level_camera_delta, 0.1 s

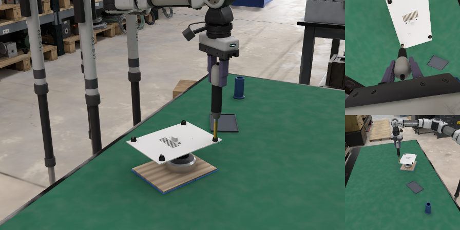R 118 389 1119, 1 100 0, -54 0 84, 35. Base. Camera 670, 0 40 92, 100 1 0

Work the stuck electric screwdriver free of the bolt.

R500504499500501501490
